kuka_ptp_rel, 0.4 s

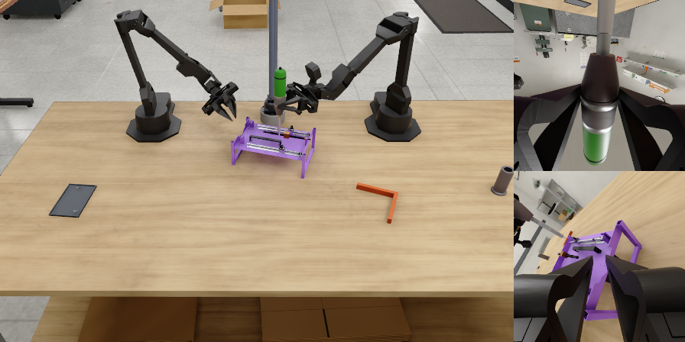R joints 94 -9 146 -95 51 -5, 197 -146 134, 74 53 -41, 18 -75 -64, 15. L joints 62 5 123 0 -42 0, 309 7 256, 47 -88 8, 88 48 0, 36. Camera 1519 -42 956, -78 -1 -63, -1 100 -1

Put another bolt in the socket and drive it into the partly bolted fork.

R: PTP_REL {A1 -0.12, A2 0.00, A3 0.00, A4 0.00, A5 -0.07, A6 0.08}
R: GRIP(14.7)
L: PTP_REL {A1 -1.69, A2 3.09, A3 1.51, A4 -0.02, A5 -4.59, A6 0.15}
L: GRIP(26.0)
